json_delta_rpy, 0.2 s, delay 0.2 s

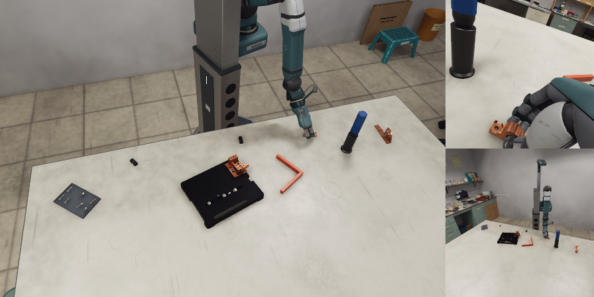R 36 -553 20, 33 -20 -92, -55 -84 -1, 11, tips 15 33 124, 24 59 125, 6 59 125. Base. Camera -812 -1145 1047, 36 54 -76, 84 -55 0

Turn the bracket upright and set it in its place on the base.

{"arm": {"grip": 0.21, "thumb": {"thumb_x": 0.2, "thumb_y": -2.6, "thumb_z": 0.1}, "index": {"index_x": 0.2, "index_y": 1.5, "index_z": 0.0}, "middle": {"middle_x": 0.1, "middle_y": 2.4, "middle_z": 0.2}}}
